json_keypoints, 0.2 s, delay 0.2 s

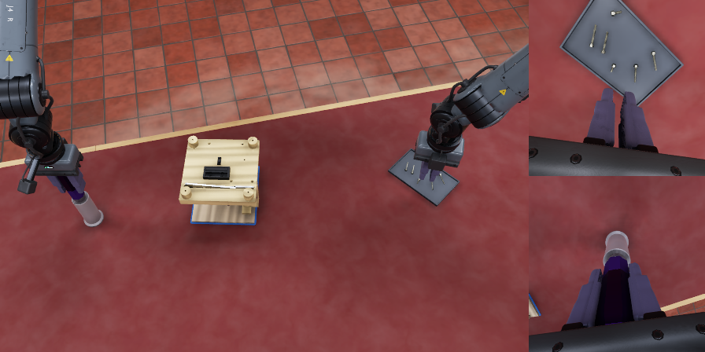R 564 -271 154, 0 0 -100, 42 -91 0, 29. L 136 416 75, 0 0 -100, -21 98 0, 12. Base. Camera 874 406 1078, -47 -28 -84, -46 89 -4
{"right": {"points": [564.0, -271.4, 274.2, 553.7, -248.6, 154.3, 574.5, -293.2, 154.1]}, "left": {"points": [135.3, 416.0, 195.3, 132.3, 431.2, 75.2, 139.0, 400.2, 75.3]}, "base": [0.0, 0.0, 0.000]}

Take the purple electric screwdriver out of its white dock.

{"right": {"points": [564.2, -271.4, 274.1, 555.8, -253.1, 154.2, 572.3, -288.5, 154.0]}, "left": {"points": [118.3, 439.9, 178.9, 112.0, 454.0, 58.8, 125.2, 425.2, 58.9]}}
